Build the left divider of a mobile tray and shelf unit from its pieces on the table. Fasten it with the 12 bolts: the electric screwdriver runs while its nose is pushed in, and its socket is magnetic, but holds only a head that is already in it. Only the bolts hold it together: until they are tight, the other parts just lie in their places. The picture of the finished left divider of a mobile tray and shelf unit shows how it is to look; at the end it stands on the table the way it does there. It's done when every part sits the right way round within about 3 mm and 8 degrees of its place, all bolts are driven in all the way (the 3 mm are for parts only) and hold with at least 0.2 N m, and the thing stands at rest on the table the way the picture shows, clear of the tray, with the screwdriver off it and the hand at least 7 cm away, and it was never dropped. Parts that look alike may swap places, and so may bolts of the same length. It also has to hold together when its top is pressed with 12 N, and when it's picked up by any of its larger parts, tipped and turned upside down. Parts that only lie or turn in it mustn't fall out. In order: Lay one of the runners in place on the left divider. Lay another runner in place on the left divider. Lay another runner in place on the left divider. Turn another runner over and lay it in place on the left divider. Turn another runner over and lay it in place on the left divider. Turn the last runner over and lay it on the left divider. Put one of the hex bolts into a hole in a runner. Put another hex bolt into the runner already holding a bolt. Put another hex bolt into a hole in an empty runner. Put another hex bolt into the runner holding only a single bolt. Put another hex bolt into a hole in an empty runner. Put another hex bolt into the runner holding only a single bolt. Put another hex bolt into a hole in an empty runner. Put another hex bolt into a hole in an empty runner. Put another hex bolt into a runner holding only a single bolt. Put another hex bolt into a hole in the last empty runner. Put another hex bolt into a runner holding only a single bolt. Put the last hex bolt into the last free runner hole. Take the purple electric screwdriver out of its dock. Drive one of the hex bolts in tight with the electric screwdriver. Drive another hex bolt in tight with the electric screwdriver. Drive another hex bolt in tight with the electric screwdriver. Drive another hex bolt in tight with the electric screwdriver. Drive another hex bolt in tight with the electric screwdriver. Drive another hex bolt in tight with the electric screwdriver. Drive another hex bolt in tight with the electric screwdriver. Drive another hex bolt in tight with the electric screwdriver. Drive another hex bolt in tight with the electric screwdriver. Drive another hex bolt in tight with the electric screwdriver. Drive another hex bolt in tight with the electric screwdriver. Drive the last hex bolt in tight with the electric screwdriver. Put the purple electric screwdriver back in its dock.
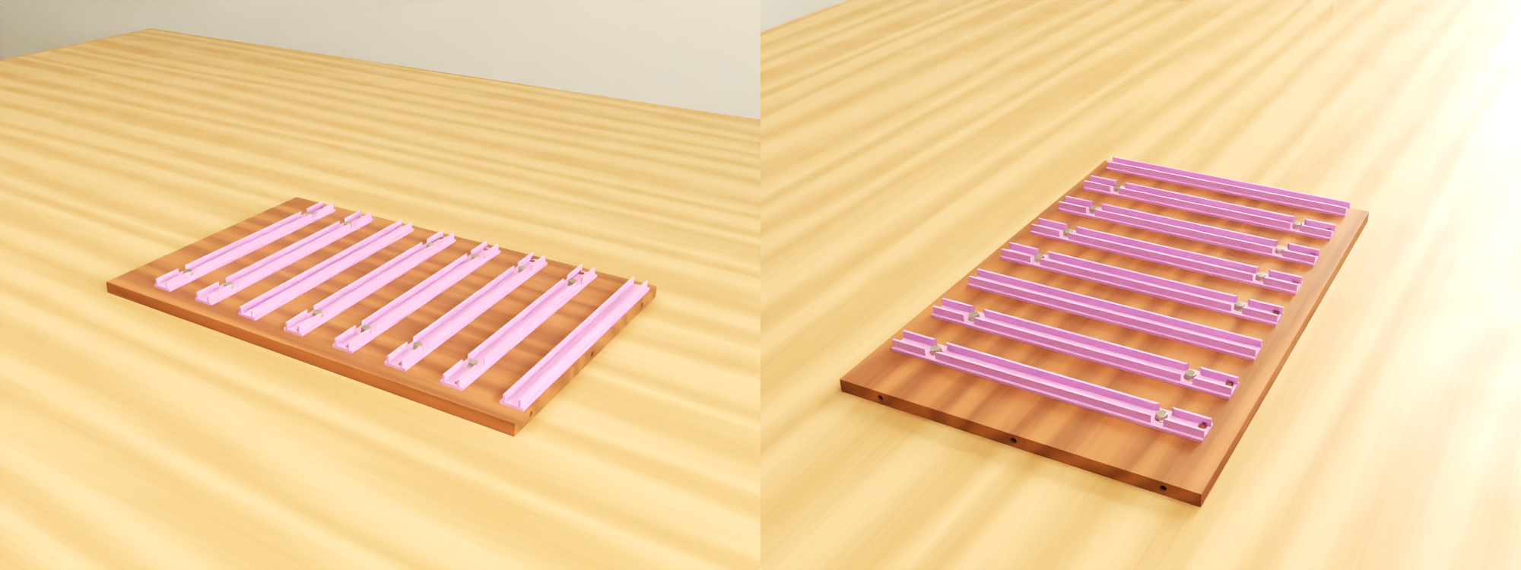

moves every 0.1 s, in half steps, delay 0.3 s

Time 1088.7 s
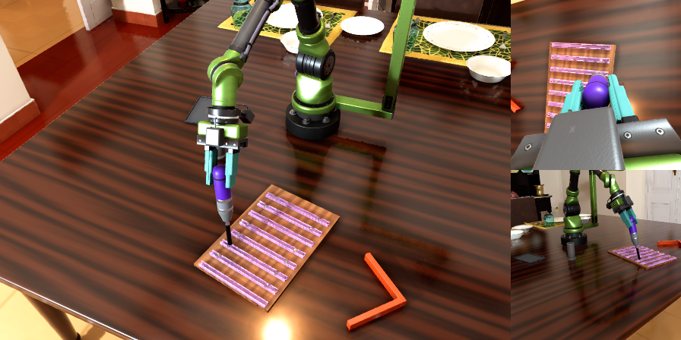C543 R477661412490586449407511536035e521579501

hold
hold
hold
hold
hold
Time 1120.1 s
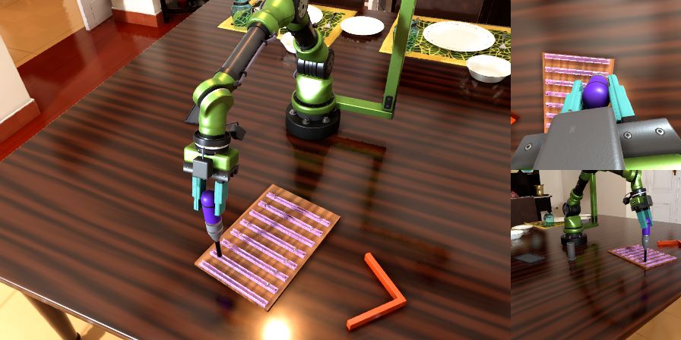C543 R472661395488594469407500537035e516592480

hold
hold
hold
hold
hold
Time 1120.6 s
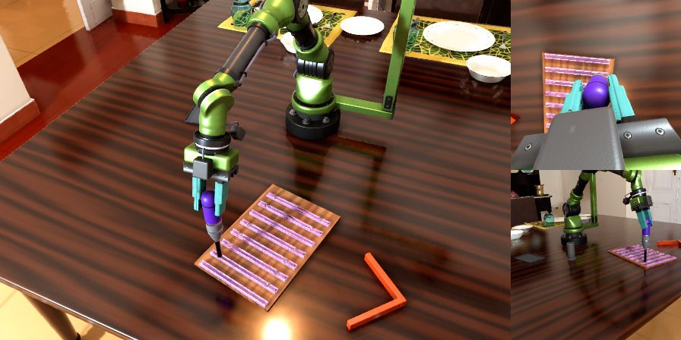C543 R472662395488594469407500537035e516592480

R502510500
hold
hold
R500510500
R500512500
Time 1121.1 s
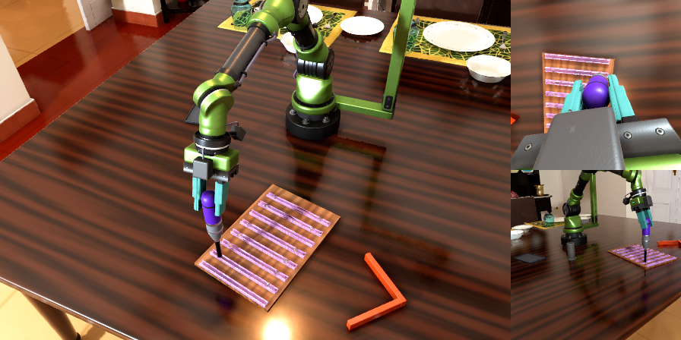C543 R472662395488594469407500537035e516592480

hold
hold
hold
hold
R500512500
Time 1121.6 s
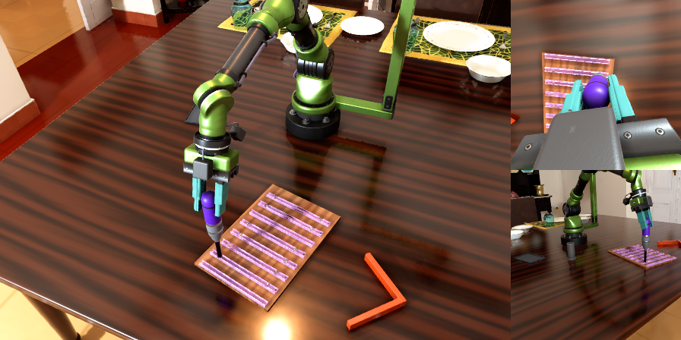C543 R472662395488594469407500537035e516592480

hold
hold
R502512498
hold
R500512500
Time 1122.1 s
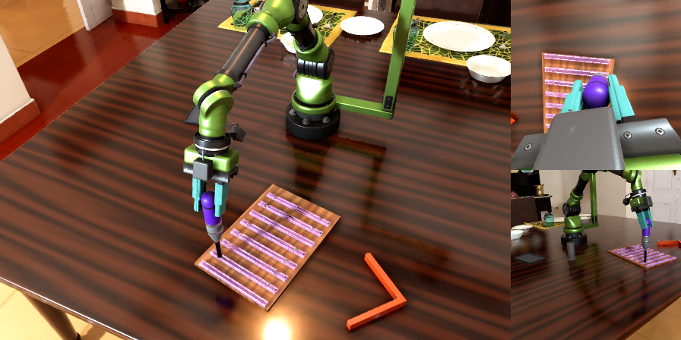C543 R472662395488594469407500537035e516592480

hold
hold
hold
hold
hold
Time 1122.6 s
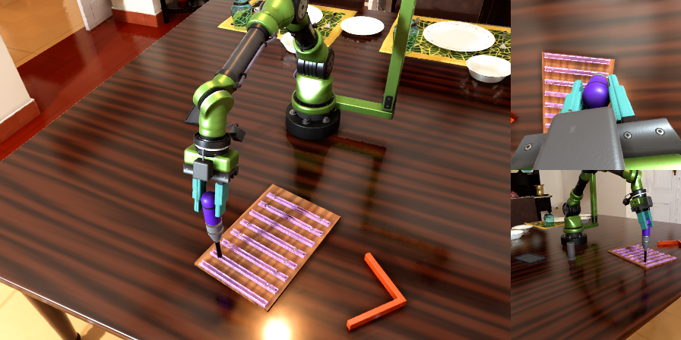C543 R472662395488594469407500536035e516592480

hold
hold
hold
hold
hold
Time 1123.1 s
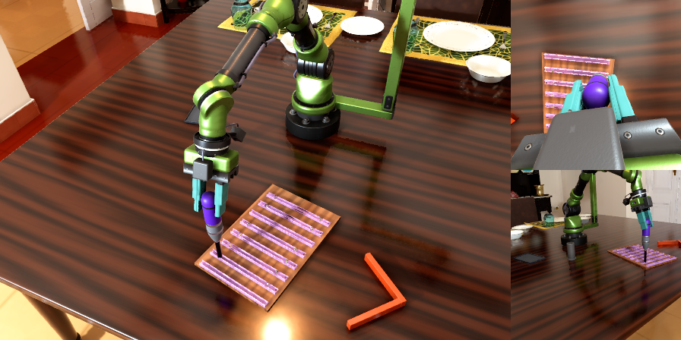C543 R472662395488594469407500537035e516592480

hold
hold
hold
hold
hold
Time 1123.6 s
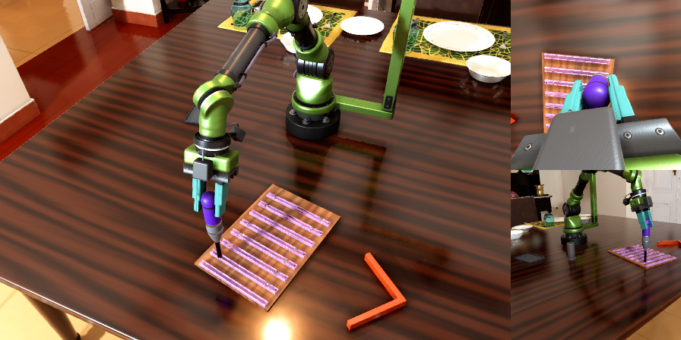C543 R472662395488594469407500537035e516592480

hold
hold
hold
hold
hold
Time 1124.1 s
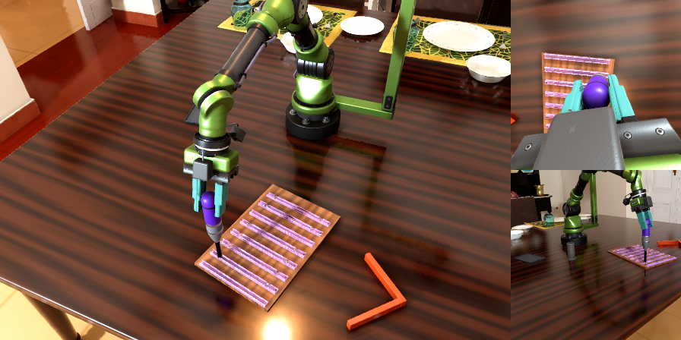C543 R472662395488594469407500537035e516592480

hold
hold
hold
hold
hold
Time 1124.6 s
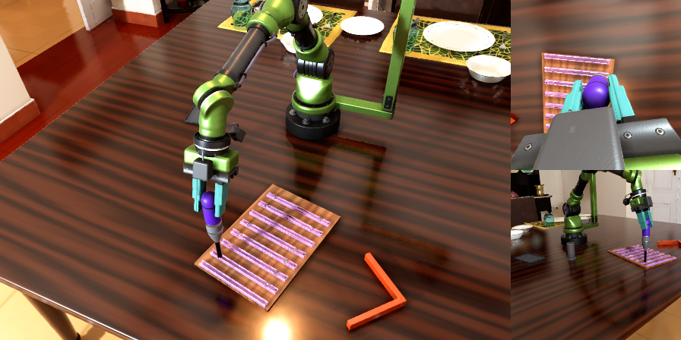C543 R472662395488594469407500537035e516592480

hold
hold
hold
hold
hold
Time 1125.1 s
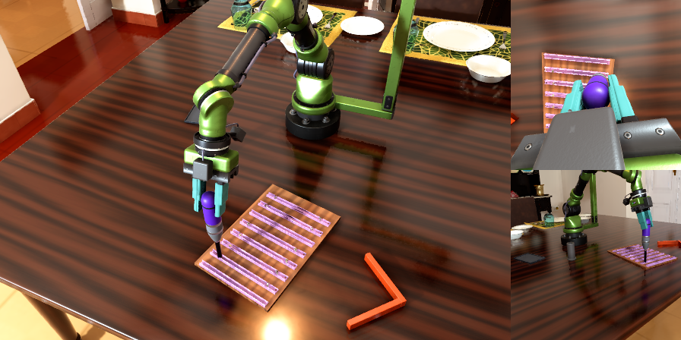C543 R472662395488594469407500537035e516592480

hold
hold
hold
hold
hold
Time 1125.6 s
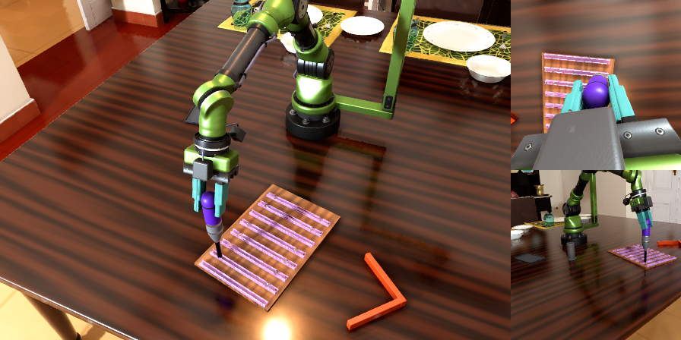C543 R472662395488594469407500537035e516592480

hold
hold
hold
hold
hold
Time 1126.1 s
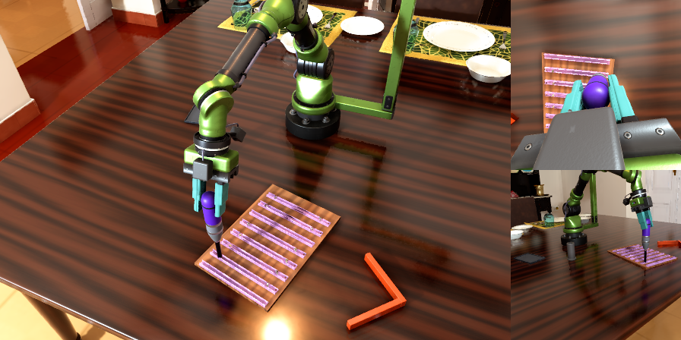C543 R472662395488594469407500537035e516592480

hold
hold
hold
hold
hold
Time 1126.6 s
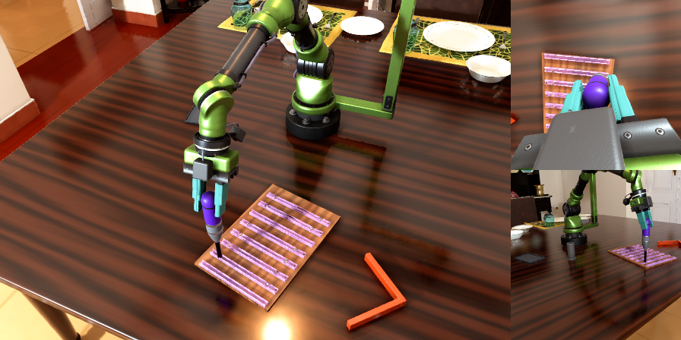C543 R472662395488594469407500537035e516592480

hold
hold
hold
hold
hold
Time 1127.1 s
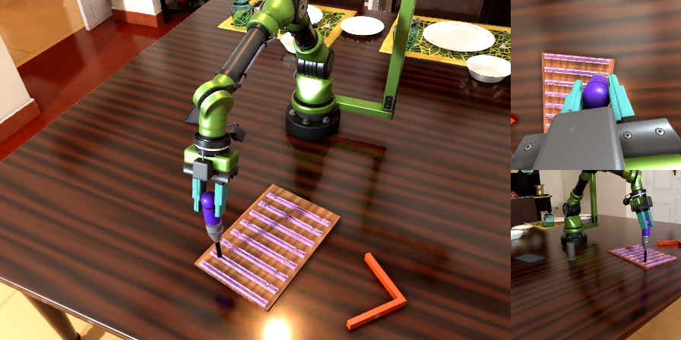C543 R472662395488594469407500537035e516592480

hold
hold
hold
hold
hold
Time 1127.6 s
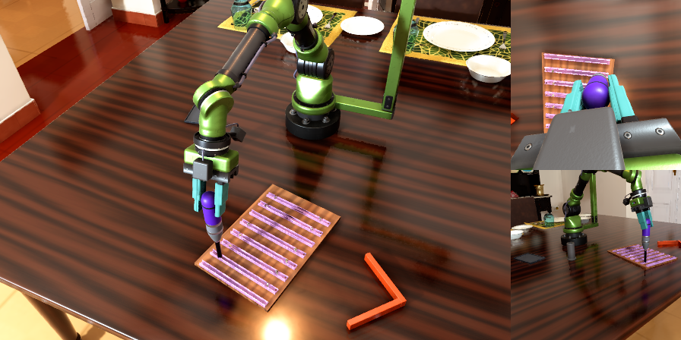C543 R472662395488594469407500537035e516592480

hold
hold
hold
hold
R502508500
R502500500
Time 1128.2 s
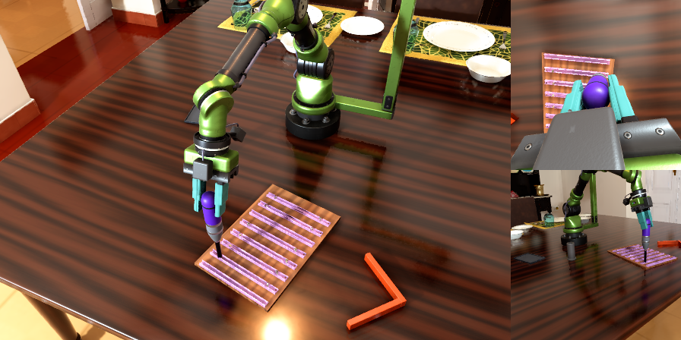C543 R472662395488594469407500537035e516592480

R504494498502500502500
R508496495504500506500
R515500489509500511500
R521500481513500515500
R525500478515500517500
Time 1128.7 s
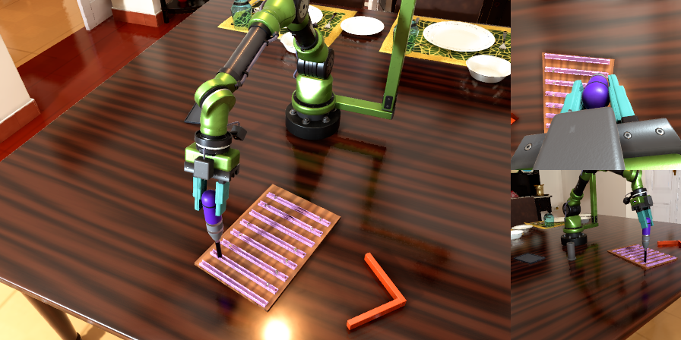C543 R473661395487594470407499537035e516592480

R525502478515500517500
R521504481513500515500
R511502489
R502498496
hold
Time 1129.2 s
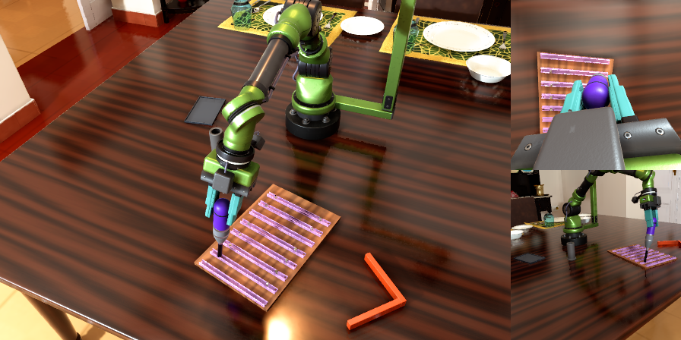C543 R478662390473595482408481535035e523596472

hold
R502498498
R508500493502500504500
R519504485507500510500
R525508478513500515500
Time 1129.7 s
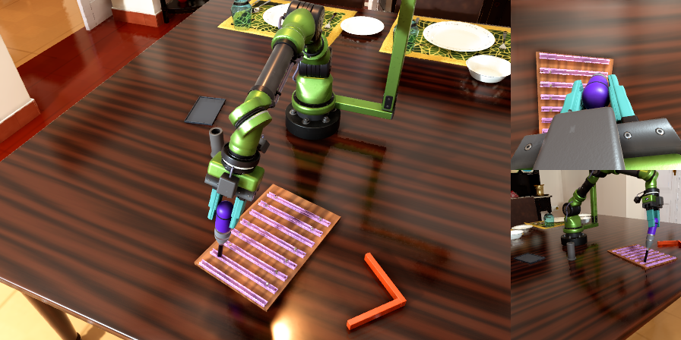C543 R479662389472595484409478535035e524598470

R528512476517500517500
R528514476515500517500
R523512479513500515500
R517510485509498511500
R509506491504498504500
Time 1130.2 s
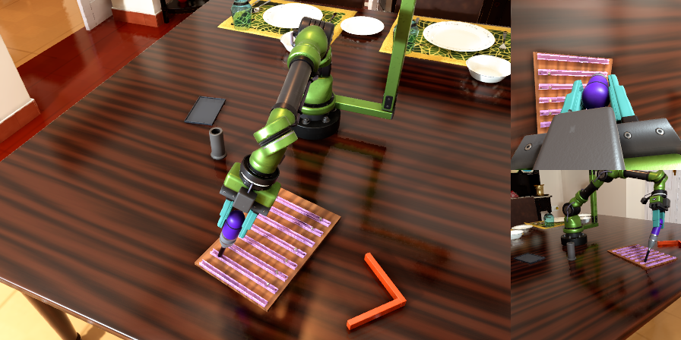C543 R484665385460591494413463532035e529604464

R502502494500500502500
hold
R502496498
R502492498
R504488498498498498500
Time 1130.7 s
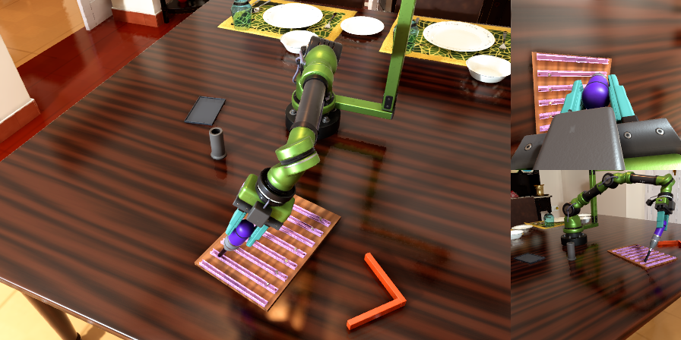C543 R487666382453588501416455529035e533612458

R504486500496500496500
R508482506494500494500
R515476517493500492500
R530476526489498487500
R544478535485498483500
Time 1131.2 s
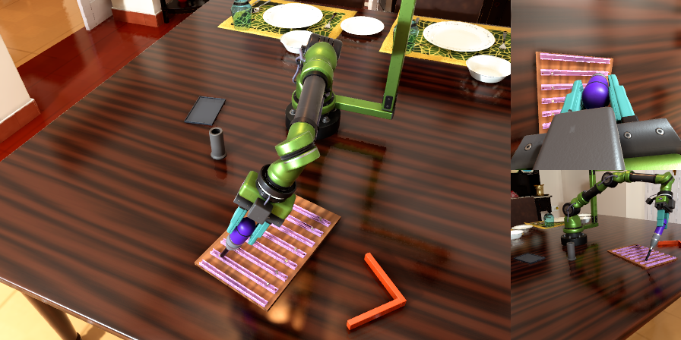C543 R488665382454589499415457529035e532611458

R551480543483500479500
R555482548483500479500
R555486550483500479500
R559488548483500479500
R555490546483502481500
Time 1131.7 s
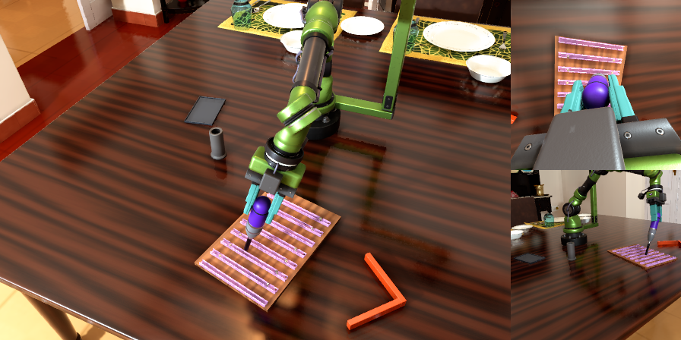C543 R498659391469594486409475533035e534595472

R550494539485502483500
R538496528489502487500
R525496520495500492500
R513496511498500496500
hold
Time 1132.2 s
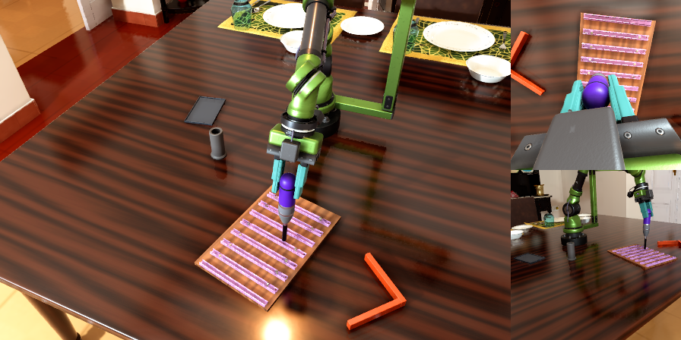C543 R512657402485595471407496536035e535582491

hold
R500498500
hold
hold
R500498500498500500500
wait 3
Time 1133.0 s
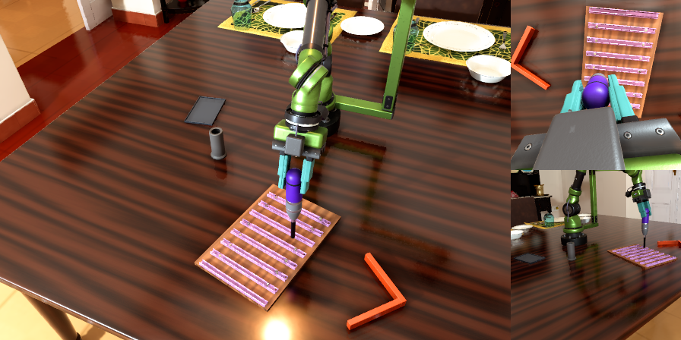C543 R515657404487594470407499537035e536580495

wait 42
R500498502
R496498504494500498500
R492500507486500493500
R487506511479500489500
R485510513473500486500
R487508511479500489500
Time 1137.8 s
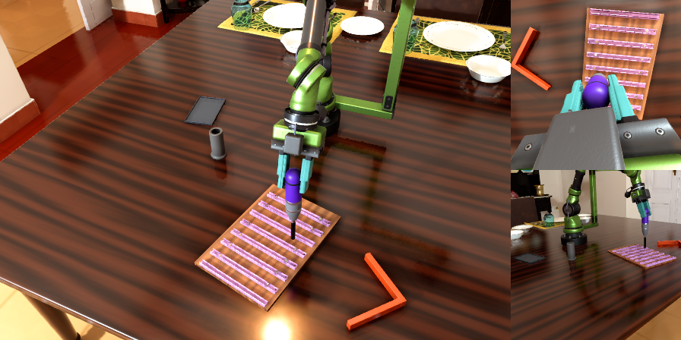C543 R514657405489593466407502537035e535579496

R492506507488500495500
hold
hold
hold
hold
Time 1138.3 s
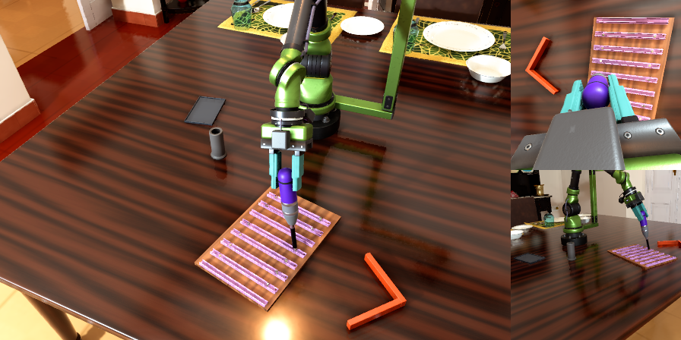C543 R511660407496587451408516535035e533577503

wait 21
R502500500
R502504500
R502506500
R502504498
hold
hold
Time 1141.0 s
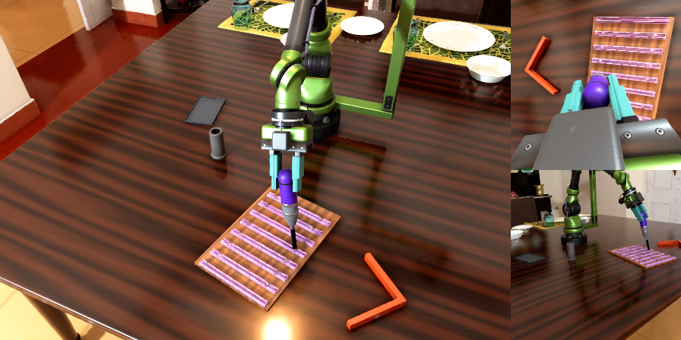C543 R511660407496587451408516535035e533577503

hold
hold
hold
hold
hold
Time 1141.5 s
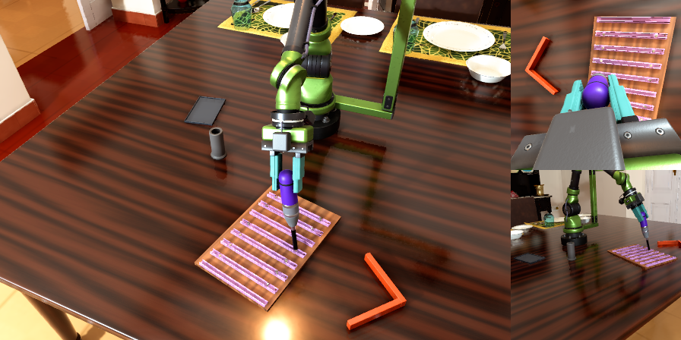C543 R512661407497587451408516535035e533577503

hold
hold
hold
hold
hold
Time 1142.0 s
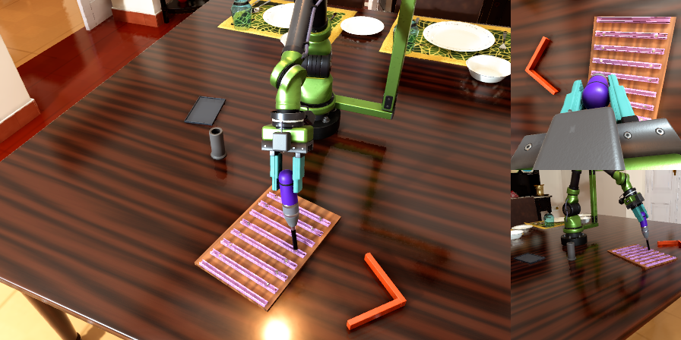C543 R512661407497587451408516535035e533577503

hold
R502500496
R505500490506500502500
R509498483510500505500
R511496477514500507500
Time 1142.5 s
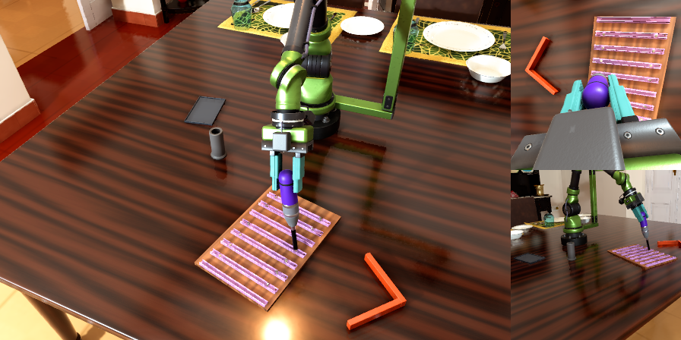C543 R512661407497587451408516535035e533577503

R514498471517500509500
R516498469519500509500
R516500469519500509500
R511500479512500507500
hold
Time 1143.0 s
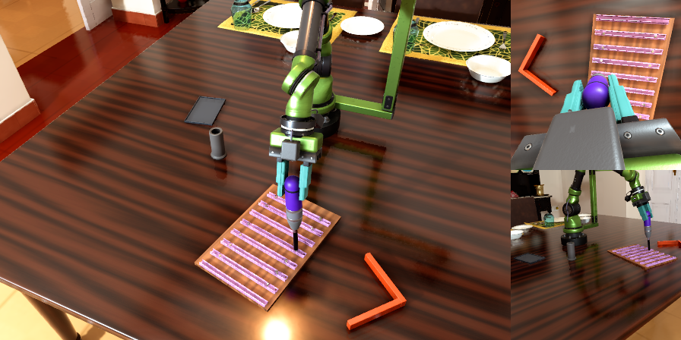C543 R514660401491592462407506536035e534579496

hold
hold
hold
hold
hold
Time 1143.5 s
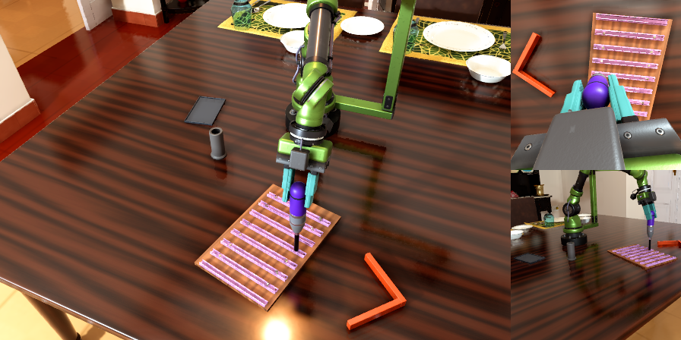C543 R516660398487594469407499537035e536583489

hold
hold
hold
hold
hold
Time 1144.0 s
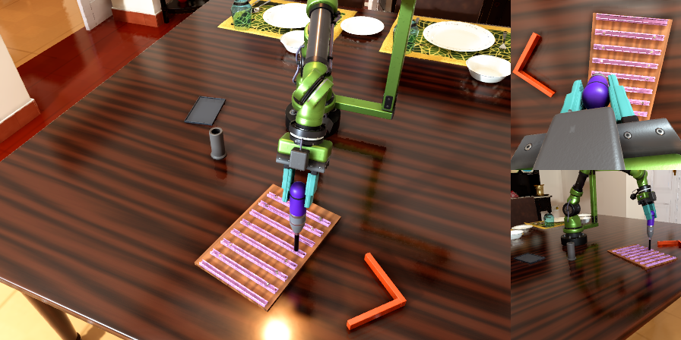C543 R516660398487594469407499537035e536583489

hold
hold
hold
hold
hold
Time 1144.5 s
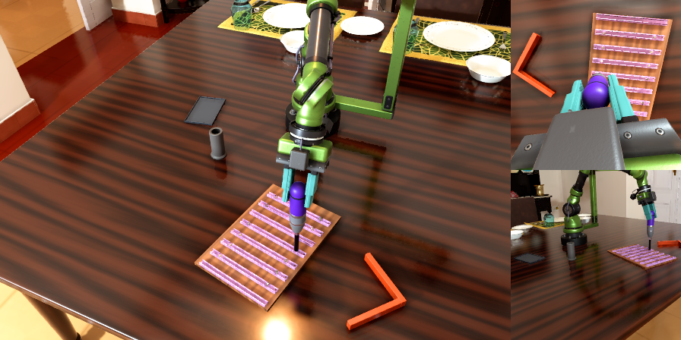C543 R516660398487594469407499537035e536583489

hold
hold
hold
hold
hold
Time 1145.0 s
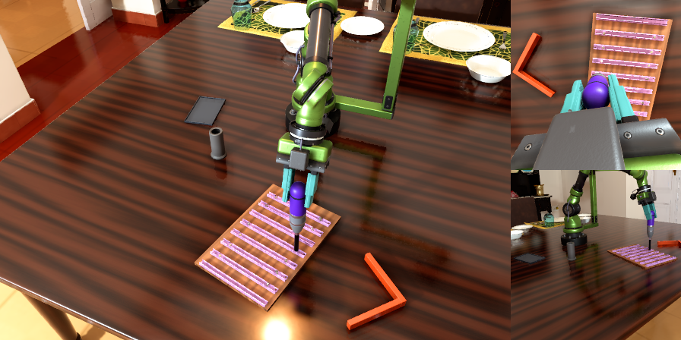C543 R516660398487594469407499537035e536583489

hold
hold
hold
R498500500
R498502500
hold
